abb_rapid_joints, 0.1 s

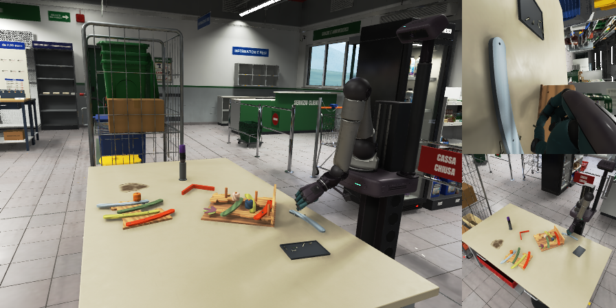R joints -32 42 -12 143 28 -52 -40, 408 18 43, 29 -55 -78, 90 44 2, 0, tips 17 41 106, 19 54 108, 6 45 65, -10 42 58, -21 41 53. Torso joints 643. Base. Camera 1203 1105 573, -38 -90 -22, -92 39 3
MoveAbsJ [-32.2,42.3,-11.7,143.3,28.4,-52.4,-40.0], vmax, fine, tool0;
g_MoveTo 0.0;
Set_thumb [17.4,40.9,106.1];
Set_index [18.9,53.6,107.6];
Set_middle [6.1,44.6,65.1];
Set_ring [-9.8,42.4,58.0];
Set_little [-21.3,40.7,52.7];
Set_torso [642.7];
Set_base [0.0,0.0,0.0];

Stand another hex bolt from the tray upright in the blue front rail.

MoveAbsJ [-36.3,44.2,-11.9,142.4,40.1,-51.8,-42.7], vmax, fine, tool0;
Set_thumb [17.5,42.3,105.8];
Set_index [19.6,50.0,105.4];
Set_middle [6.1,44.6,64.8];
Set_little [-20.9,40.8,52.8];
